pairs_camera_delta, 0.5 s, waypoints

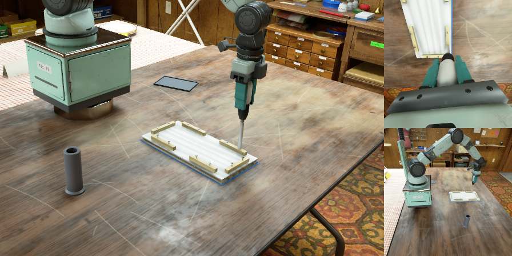R 139 -70 1206, -5 89 46, 56 -36 75, 35. Camera 655, 5 -89 -46

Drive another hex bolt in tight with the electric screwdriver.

position x=+5 y=-10 z=-30 rotation rx=+0.1 ry=-0.1 rz=+0.4 grip=-10
